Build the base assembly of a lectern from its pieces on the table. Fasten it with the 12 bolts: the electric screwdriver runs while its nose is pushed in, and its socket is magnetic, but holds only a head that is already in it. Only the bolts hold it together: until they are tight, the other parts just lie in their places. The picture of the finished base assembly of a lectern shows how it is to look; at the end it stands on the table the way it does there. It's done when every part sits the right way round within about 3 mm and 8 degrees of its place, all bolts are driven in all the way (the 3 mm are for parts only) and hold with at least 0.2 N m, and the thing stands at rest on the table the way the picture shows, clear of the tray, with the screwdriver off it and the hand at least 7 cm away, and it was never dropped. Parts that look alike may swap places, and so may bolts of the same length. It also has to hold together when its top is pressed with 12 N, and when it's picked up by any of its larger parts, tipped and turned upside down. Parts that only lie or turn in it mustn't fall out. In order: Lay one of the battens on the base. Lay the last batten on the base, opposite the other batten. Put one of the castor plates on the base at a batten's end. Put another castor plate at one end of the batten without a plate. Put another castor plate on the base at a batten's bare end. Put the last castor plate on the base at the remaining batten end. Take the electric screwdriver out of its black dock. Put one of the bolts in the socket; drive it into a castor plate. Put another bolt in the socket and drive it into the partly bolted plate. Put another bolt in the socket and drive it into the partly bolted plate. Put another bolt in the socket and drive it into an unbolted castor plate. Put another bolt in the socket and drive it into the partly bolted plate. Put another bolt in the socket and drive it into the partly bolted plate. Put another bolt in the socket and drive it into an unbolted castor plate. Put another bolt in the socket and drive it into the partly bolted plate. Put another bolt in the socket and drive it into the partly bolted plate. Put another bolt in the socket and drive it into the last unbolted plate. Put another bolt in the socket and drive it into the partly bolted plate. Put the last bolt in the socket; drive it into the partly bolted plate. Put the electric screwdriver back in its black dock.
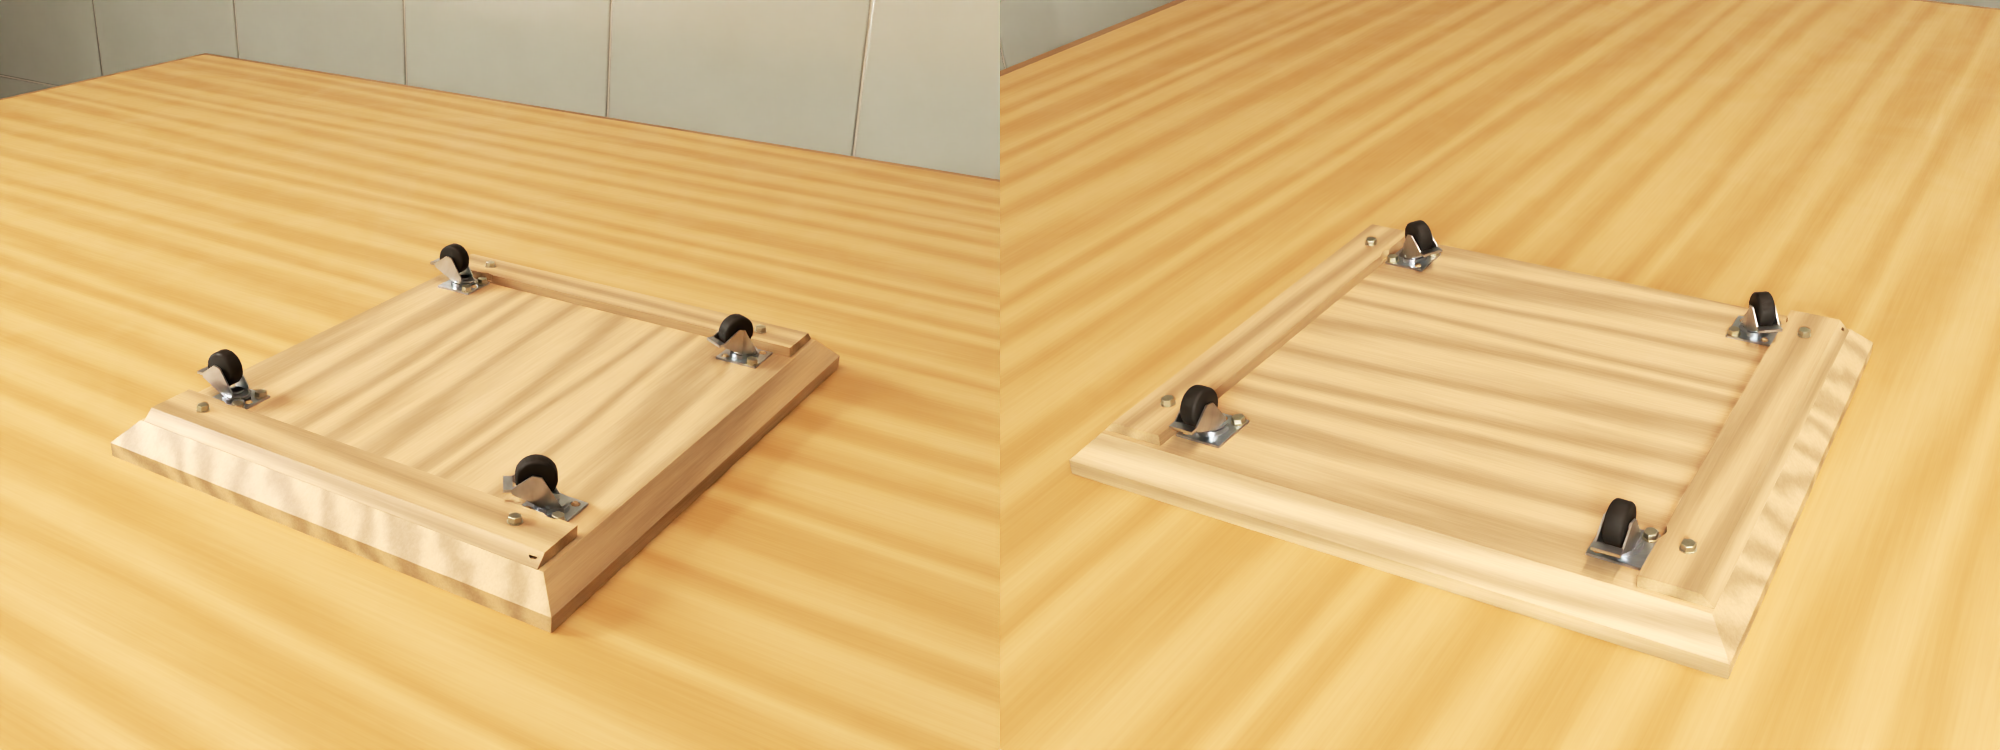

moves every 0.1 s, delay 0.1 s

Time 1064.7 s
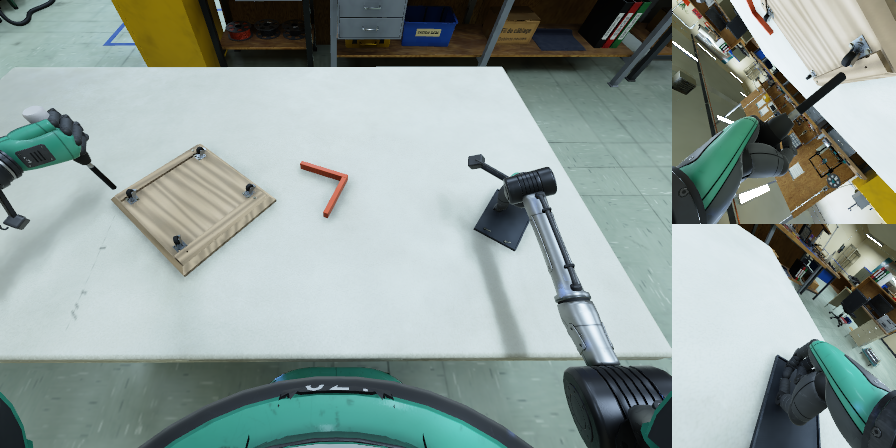C557 R600641355506600506568492573000t518541604i519554606m507544567r490542559l479540554e580596248 L365593369473509596404489474000t535436602i520462567m505464567r491467563l478469560e378563240 E500552

hold
R499502498m500500501
R501499498
R501496499
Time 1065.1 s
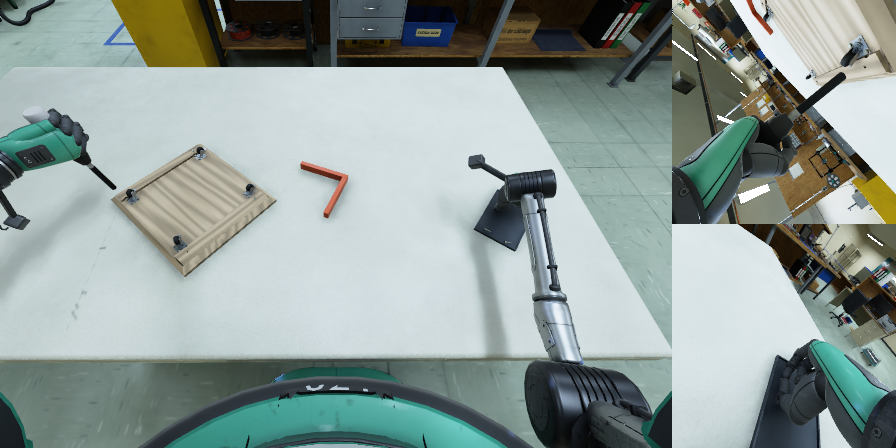C557 R600641355505600505568492573000t517541605i519554607m507543567r490542559l479540554e570599249 L365593369473509596404489474000t535436602i520462567m505464567r491467563l478469560e378563239 E500552

R501493499t501502499i501498499
R500493499t501503499i501497499m500501499
R500496499t501504498i501496498m500501498r500500499l500501499
Rt500505498r500501498l500501498
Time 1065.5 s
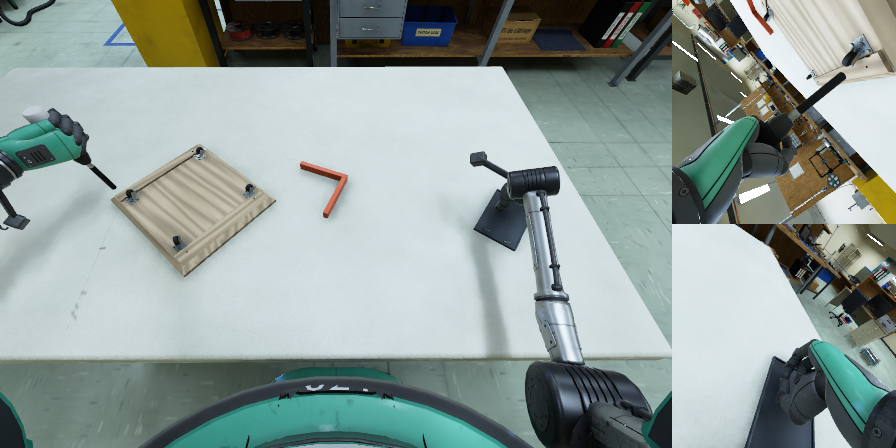C557 R600639354506600505568492573000t518541605i520554607m507544566r490542559l479541554e570599249 L365593369473509596404489474000t535436602i520462567m505464567r491467563l478469560e378563239 E500552

Ri500495498m500500497
R500500500r499501498l500500498 Lm500492494l500490487
Rt501505497i501495497
Rt501506497m500501499r500501498
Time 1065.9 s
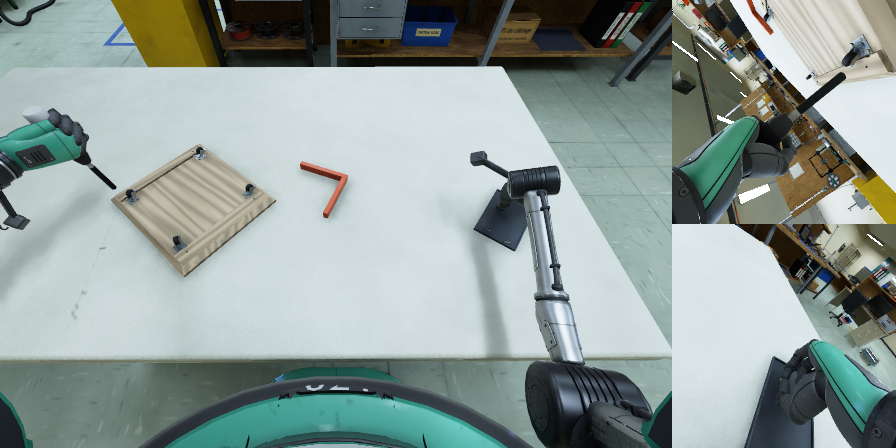C557 R600639354506600505568492573000t517541606i519553608m507544564r490543557l478541551e570599249 L365593369473509596404489474000t535436602i520462567m506464567r491467562l478469560e378563239 E500552

Rl500501499
R500500500500501500500
R501499499500505500500e503499501
R501498498500510500500e505498503
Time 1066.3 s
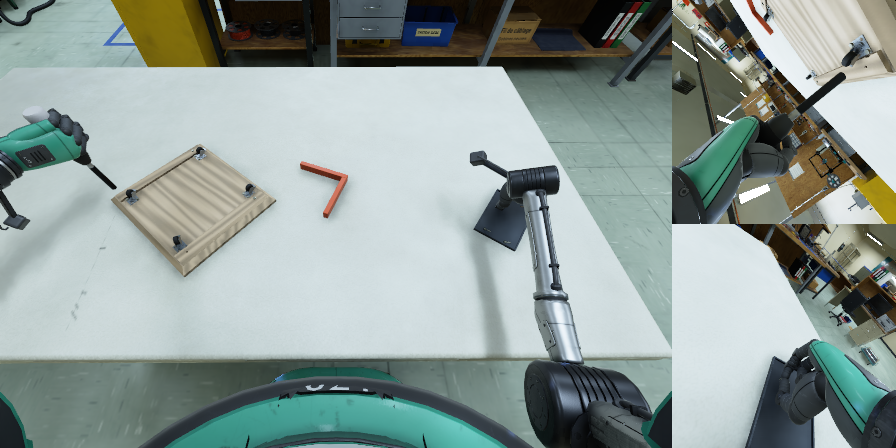C557 R600639354506600505570492571000t518541606i519554608m507545563r490543556l478542550e570599249 L365593369473509596404489474000t535436602i520462567m506464567r491467562l478469560e378563239 E500552

R501498497500516500500
R502498496500521500500e495498511
R502497496500523500500e498496513
R503497496500524500500e501495515
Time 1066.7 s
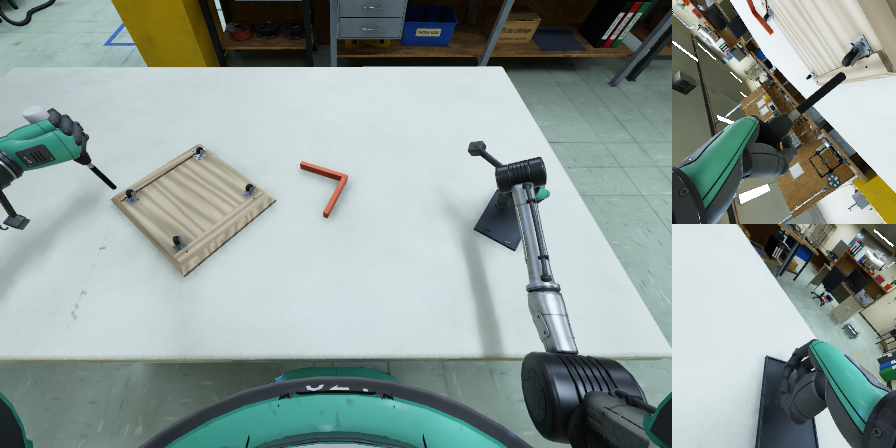C557 R601638353507600504588492548000t518541606i519554608m507545563r490543556l478542550e569598253 L365593369473509596404489474000t535436602i520462567m506464567r491467562l478469560e378563239 E500552

R503498496500524500500e501493518 Ll500489488
R504498496499524500500
R503497496499524500500e498491520
R501497496499524500500 Lr498491494
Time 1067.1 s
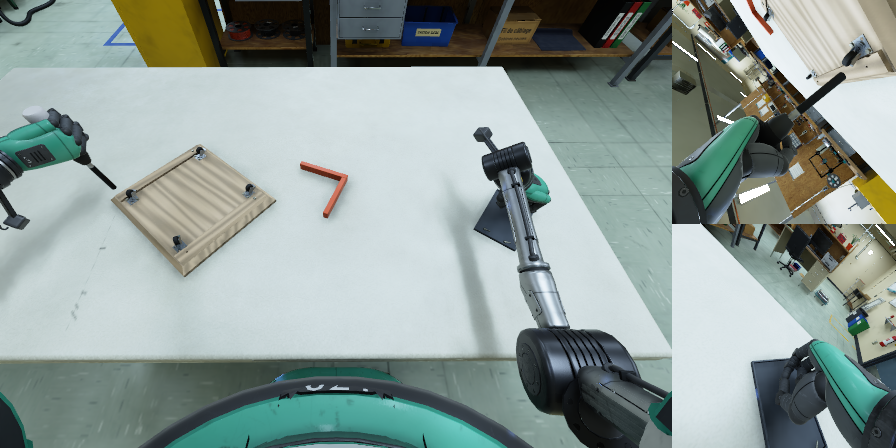C557 R602637351508600501599492513000t518541606i519554608m507545563r490543556l478542550e569595261 L365593369473509596404489474000t535436602i520462567m506464567r491467562l478469560e378563239 E500552

R503497496500524500500e495490521
R502498496500524500500 Lm500491494
R502499495499523500500 Ll499490488
R501502496499521500500
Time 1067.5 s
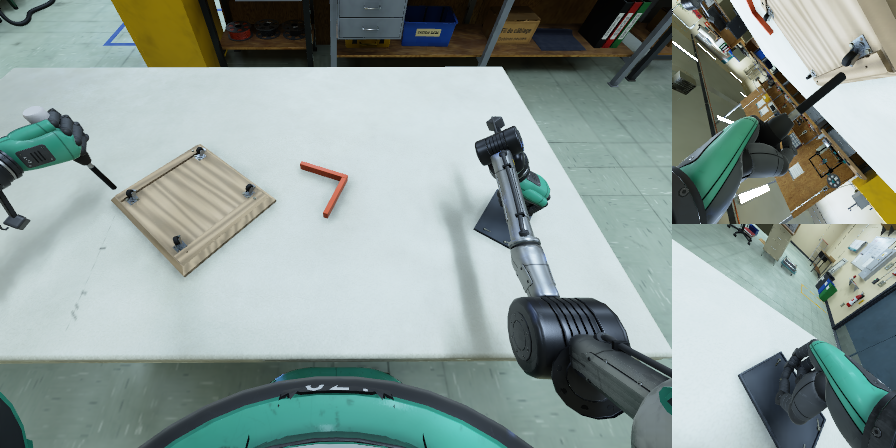C557 R603636349508600498597492478000t518541606i519554607m507545563r490543556l478542550e566591270 L365593369473509596404489474000t535436602i520462567m506464567r490467563l478468560e378563239 E500552

R502505498500514500500
R501507501 Lr499491493
R502507503
R502505504
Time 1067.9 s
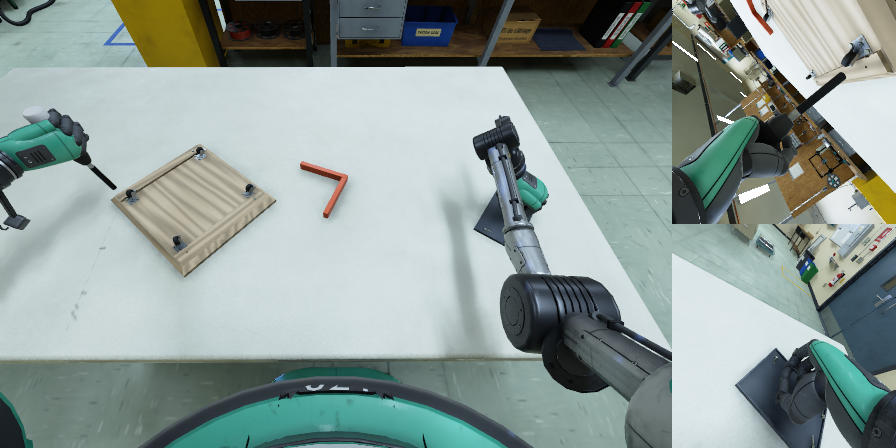C557 R603639349508600497594492466000t518541606i519554607m507545563r490543556l478542550e564588274 L365593369473509596404489474000t535436602i520462567m506464567r490467563l478469560e378563239 E500552

R502504503t501506497
R501503502
hold
R500500500
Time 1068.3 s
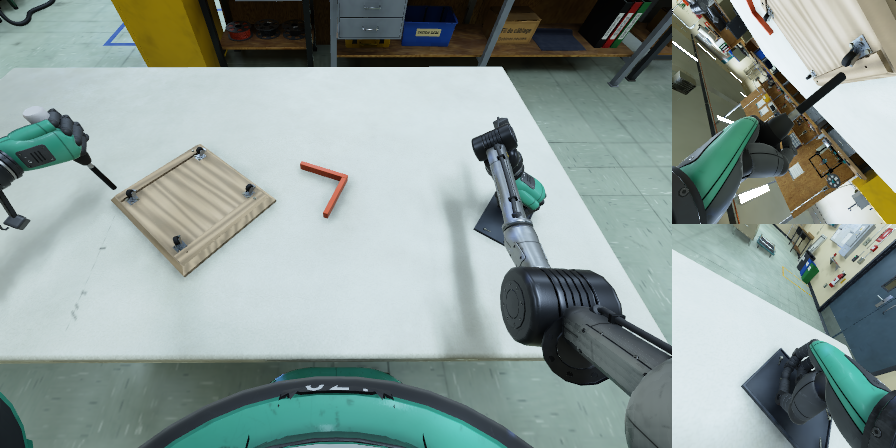C557 R604640350508600497594492466000t518541606i519554608m507545563r490543556l478542550e564587275 L365593369473509596404489474000t535436602i520462567m506464567r490467563l478469560e378563239 E500552

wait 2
Lr499491494
hold
Rt501503499i500497499
Rt500499500i500499500
Ri500501500
Rt500498500i500502500 Lm499492494
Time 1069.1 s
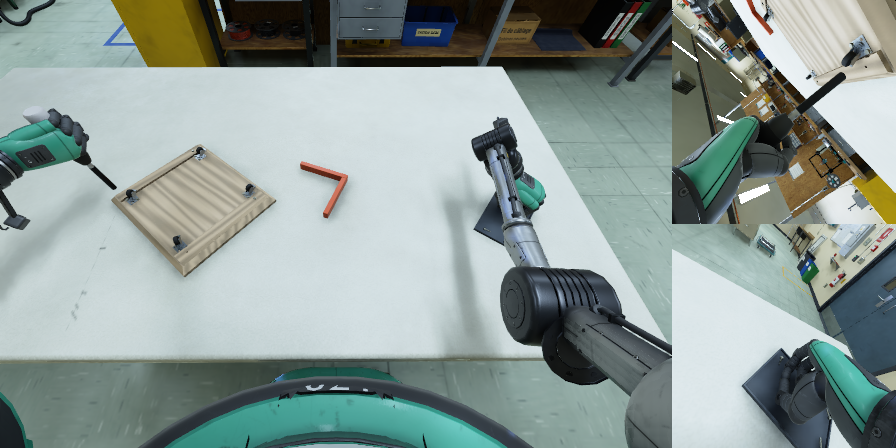C557 R604640350508600497594492466000t518541606i519554608m507545563r490543556l478542550e564587275 L365593369473509596404489474000t535436602i520462567m506464567r491467563l478469560e378563239 E500552

Rt500497500i500503500
Rt500497500i500503500m500499504r500499502l500499501 Lr500491493
Rt500497500i499503500m500499506r500498506l501498505
Rm500500506r500498504l500498504
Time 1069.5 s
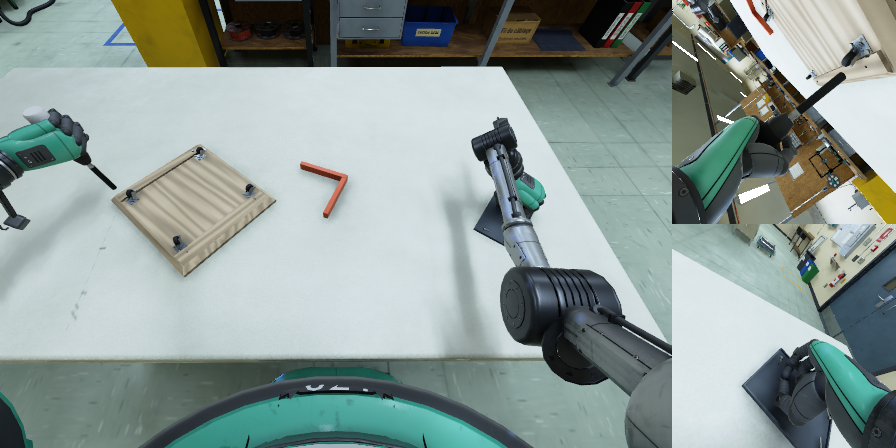C557 R604640350508600497594492466000t518538606i519557608m507545565r490543557l478542551e564587275 L365593369473509596404489474000t535436602i520462567m505464567r491467563l478469560e378563239 E500552

R500499500t500498500m500500506r500497504l501498506 Lr499491493
R500497500m500500502r500498504
R500494500t500498500i500501500m500500502l501499504
R500492500m500500502
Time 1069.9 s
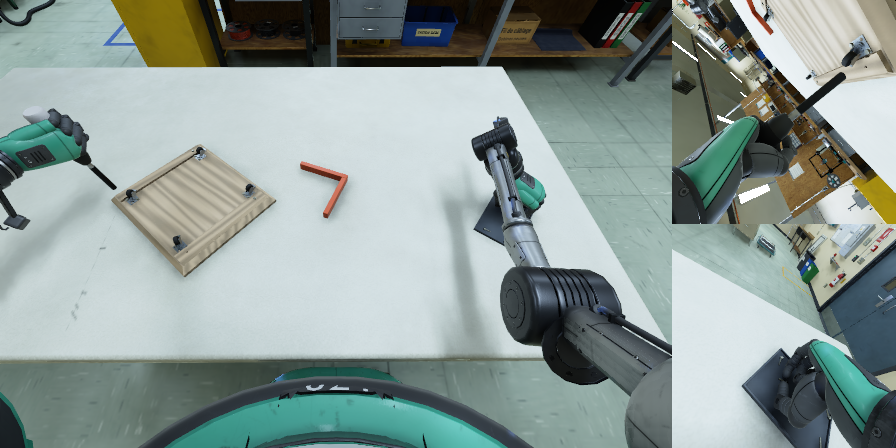C557 R604640350508600497594492466001t518536606i518559608m507544571r490539563l479539558e564587275 L365593369473509596404489474000t535436602i520462567m505464567r491467563l478469560e378563239 E500552

R501490500r500500502
R501488499
R501490499m500500501r500501501 Lr498491493
Rr500501501
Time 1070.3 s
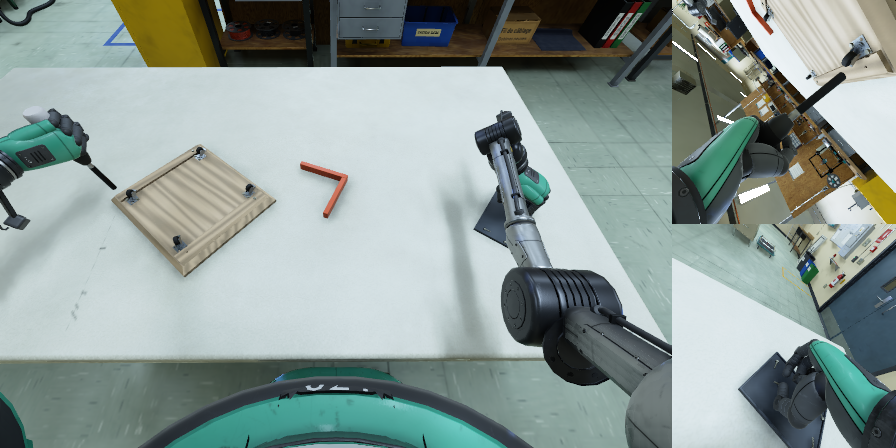C557 R604635350508600497594492466002t518535606i518559608m507544573r490539565l479539559e565587275 L365593369473509596404489474000t535436602i520462567m505464567r491467563l478469560e378563239 E500552

R500498500m500499501
Lm500491494
hold
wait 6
R500500500500498500500
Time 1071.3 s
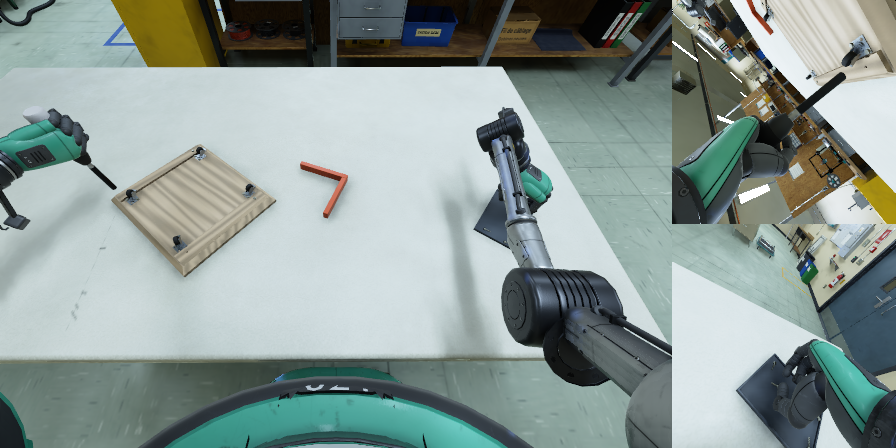C557 R604635350508600497594492466002t518534606i518559608m507543574r490540566l479539559e565587275 L365593369473509596404489474000t535436602i520462567m505464567r490467563l478469560e378563239 E500552

R501500500500493500500 Lr499491493
R501499500500486500500
R501499500500480500500
R501499499500476500500
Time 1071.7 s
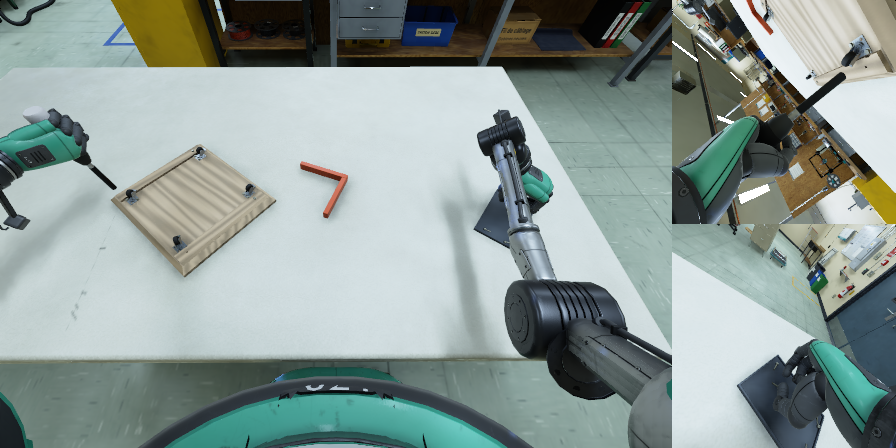C557 R604634351508600498598492485002t518534606i518559608m507543574r490540566l479539559e567590269 L365593369473509596404489474000t535436602i520462567m505464567r491467563l478469560e378563239 E500552

R501499499500474500500
R501499500501473500500e517511472
R501499501501473500500
R500500500500474500500
